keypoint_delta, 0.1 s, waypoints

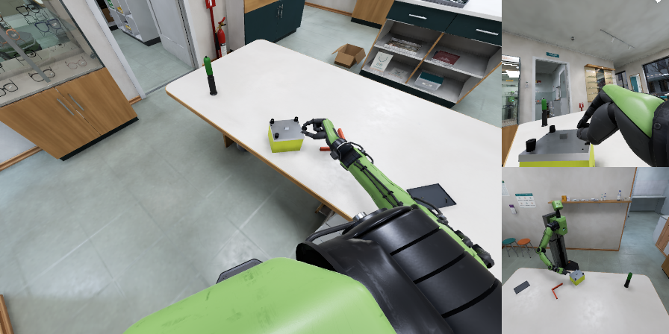R 230 538 559, -71 47 52, 16 -62 77, 6, tips 15 32 124, 16 59 126, 7 45 63, -10 43 56. Base. Head -22 56. Camera 1435, 0 83 56, 100 0 0

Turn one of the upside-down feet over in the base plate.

R489491495526515515518518504t501509498i502492498m500500500r500499501 B499500500 E500499
